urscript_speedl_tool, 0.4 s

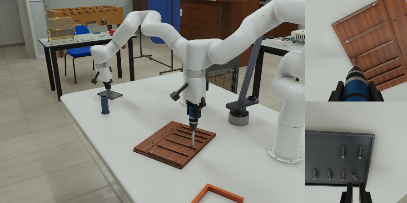R -314 645 1832, 15 97 19, -77 0 64, 10. L 153 496 1078, -1 100 0, -48 0 88, 37. Camera 688, -1 39 92, 100 3 0

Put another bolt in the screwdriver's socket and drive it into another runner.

speedl(in_tool([0.014, -0.004, -0.033, 0.05, 0.17, 1.15]), a=5) # right
rq_move(226) # right
speedl(in_tool([0.000, 0.000, 0.000, 0.00, 0.00, 0.00]), a=5) # left
rq_move(176) # left
